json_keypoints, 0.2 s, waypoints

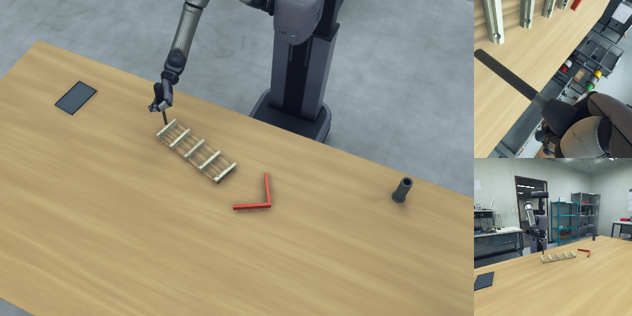R 648 -295 175, 76 -53 -38, 54 84 -7, 0, tips 12 40 100, 19 37 103, 4 31 98, -9 34 66. Base. Camera 1462 460 1552, -47 -24 -85, -44 90 -1
{"arm": {"points": [556.2, -232.0, 220.2, 642.3, -303.5, 175.7, 653.1, -286.7, 174.2], "thumb": [11.6, 40.4, 100.1], "index": [19.1, 37.2, 103.4], "middle": [4.2, 31.2, 97.7], "ring": [-9.0, 33.8, 65.6]}, "base": [0.0, 0.0, 0.000]}

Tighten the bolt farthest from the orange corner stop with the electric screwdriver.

{"arm": {"points": [558.9, -232.0, 219.4, 644.8, -303.4, 174.2, 655.6, -286.6, 172.7], "thumb": [11.7, 57.2, 92.2], "index": [12.3, 20.4, 93.5], "middle": [3.4, 28.3, 96.0], "ring": [-8.8, 34.1, 55.3]}, "base": [1.3, 0.0, 0.000]}
